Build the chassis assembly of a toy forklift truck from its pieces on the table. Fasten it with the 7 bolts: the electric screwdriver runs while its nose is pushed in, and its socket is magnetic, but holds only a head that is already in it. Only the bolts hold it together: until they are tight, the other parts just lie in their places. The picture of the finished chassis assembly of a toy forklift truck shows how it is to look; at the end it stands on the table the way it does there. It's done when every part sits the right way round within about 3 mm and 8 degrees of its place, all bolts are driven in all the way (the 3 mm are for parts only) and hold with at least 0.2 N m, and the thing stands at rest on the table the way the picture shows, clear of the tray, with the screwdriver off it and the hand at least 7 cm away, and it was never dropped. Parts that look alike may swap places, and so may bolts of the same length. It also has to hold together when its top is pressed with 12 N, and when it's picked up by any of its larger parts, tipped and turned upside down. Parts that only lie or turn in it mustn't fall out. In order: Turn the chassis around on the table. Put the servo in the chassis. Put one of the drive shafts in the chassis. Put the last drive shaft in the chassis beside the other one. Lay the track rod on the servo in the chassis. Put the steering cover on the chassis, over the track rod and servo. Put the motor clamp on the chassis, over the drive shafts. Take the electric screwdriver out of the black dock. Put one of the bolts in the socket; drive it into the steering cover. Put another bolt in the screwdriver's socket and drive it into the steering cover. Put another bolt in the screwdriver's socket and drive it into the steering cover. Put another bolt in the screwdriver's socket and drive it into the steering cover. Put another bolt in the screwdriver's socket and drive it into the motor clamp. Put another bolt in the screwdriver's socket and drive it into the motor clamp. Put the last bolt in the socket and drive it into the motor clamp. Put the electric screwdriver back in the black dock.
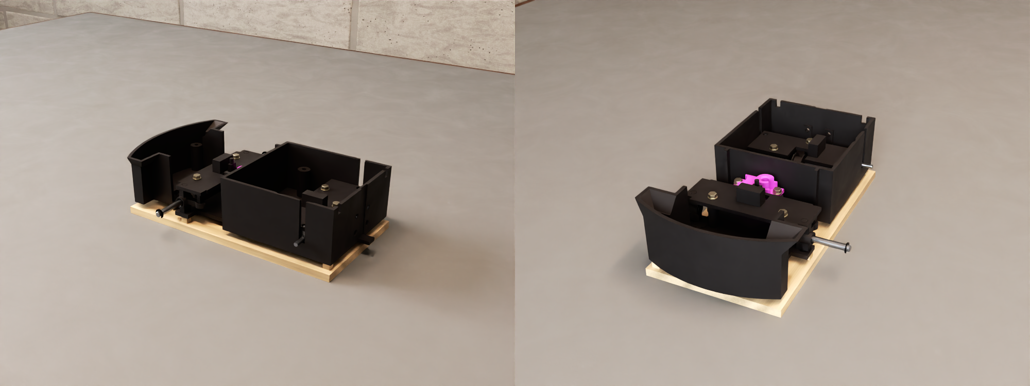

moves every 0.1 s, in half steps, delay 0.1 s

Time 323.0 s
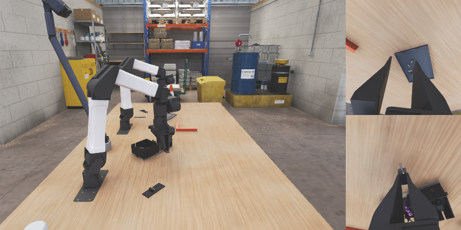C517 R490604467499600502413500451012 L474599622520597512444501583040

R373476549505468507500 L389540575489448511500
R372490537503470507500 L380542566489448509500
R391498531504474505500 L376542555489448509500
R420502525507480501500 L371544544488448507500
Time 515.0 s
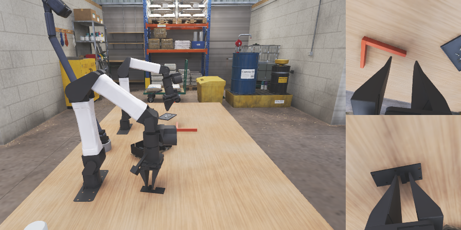C517 R478621420497600501402497520020 L490593593530595502486503599040

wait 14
R498510494494500502496
R500506496496500500500
R503502497497500499496
R505498496499500498500
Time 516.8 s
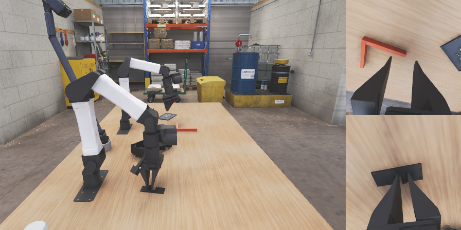C517 R478621420497600501402497520012 L490593593530595502486503599040

R505498496499500498497
hold
R506498498499498498497
hold
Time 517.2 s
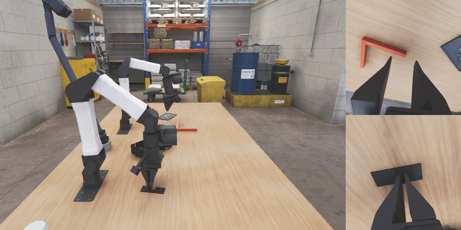C517 R478621420497600501402497520008 L490593593530595502486503599040

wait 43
R498492501500502500500 L503494507500508496500
R486480508503506503500 L498496527506520504500
R479462518505514507500 L495498554509530511505
R479440533507524506500 L497500584511536517500
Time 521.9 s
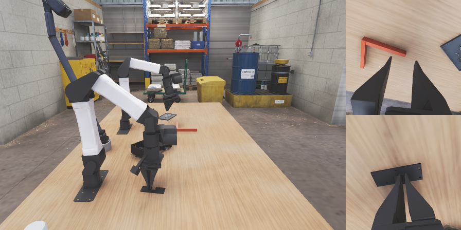C517 R478621420496600501402496520006 L490593594530595502489501599040

R489422555506532504500 L499502609511540521518
R499418581508536503500 L495506622512542523500
R497424601509538507500 L488508625510544524500
R488430616510542509500 L483510624508544525500
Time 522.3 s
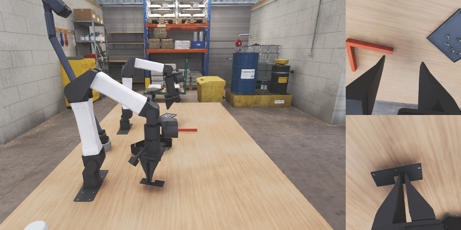C517 R478613425496600502404495528006 L491593608525597505500495600062

R479440624510546513500 L480514626506544525500
R469450633509548516500 L474518628504542524500
R464458635508548518500 L467522627501540523500
R459466635508550518500 L460524621499536522500
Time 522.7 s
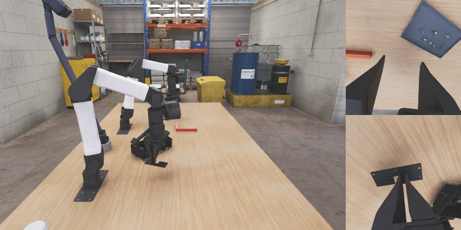C517 R480603441498600507409495541006 L490595626517598506515491598062

R455472634508550518500 L460522606497530519500
R449480630508548518500 L465520582
R446486634508546518500 L472516557
R448492639511544517500 L483510531498512510500
